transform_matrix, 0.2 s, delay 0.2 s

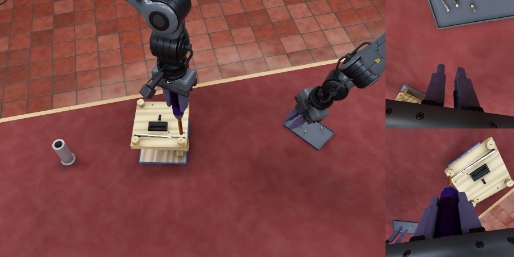R 398 84 324, 0 1 -100, 0 -100 -1, 29. L 166 354 104, 15 -38 -91, 67 72 -19, 18. Base. Camera 874 406 1078, -47 -28 -84, -46 89 -4
right matrix: 1.000 -0.003 -0.001 0.398 -0.003 -1.000 0.005 0.084 -0.001 -0.005 -1.000 0.324; gripper: 0.029
left matrix: -0.725 0.672 0.152 0.166 0.584 0.716 -0.383 0.354 -0.366 -0.189 -0.911 0.104; gripper: 0.018
base: 0.000 0.000 0.000

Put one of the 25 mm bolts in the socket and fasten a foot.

right matrix: 1.000 -0.003 0.000 0.399 -0.003 -1.000 0.005 0.083 0.000 -0.005 -1.000 0.325; gripper: 0.019
left matrix: -0.997 -0.024 0.076 0.127 -0.037 0.982 -0.186 0.407 -0.070 -0.188 -0.980 0.087; gripper: 0.012
